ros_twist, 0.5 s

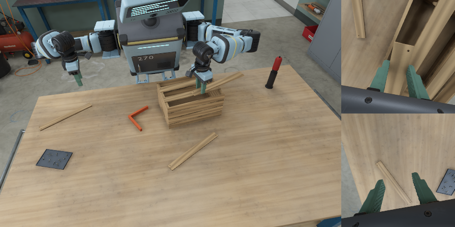R 340 -388 267, -1 -1 -100, 99 15 -1, 52. L 458 201 210, 1 0 -100, -94 -34 -1, 33. Base. Camera 1275 -36 931, -68 7 -73, 14 99 -4

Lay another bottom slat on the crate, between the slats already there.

right_twist: {linear: {x: 0.000, y: 0.000, z: 0.000}, angular: {x: 0.00, y: 0.00, z: 0.00}}
right_gripper: {position: 0.052}
left_twist: {linear: {x: -0.084, y: -0.215, z: 0.000}, angular: {x: 0.00, y: -0.01, z: -0.28}}
left_gripper: {position: 0.000}
cmd_vel: {linear: {x: 0.000, y: 0.000}, angular: {z: 0.000}}
